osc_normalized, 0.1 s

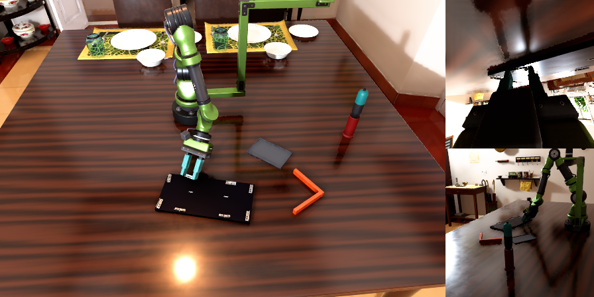R 380 -13 29, 57 -35 -74, 52 86 0, 35. Camera 1111 41 865, -71 6 -70, 9 100 0

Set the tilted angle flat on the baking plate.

[0.000, 0.000, 0.000, 0.000, 0.000, 0.000, 0.36]
